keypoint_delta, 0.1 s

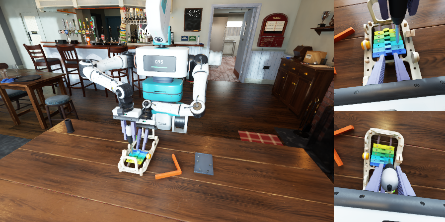R -187 496 679, 0 100 1, -98 0 20, 34. L -147 600 725, -14 76 -64, -98 0 21, 25. Base. Camera 644, 0 45 89, 100 -1 0

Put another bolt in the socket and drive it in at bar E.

R499501500490501502510501498 L500504499504502501496502503
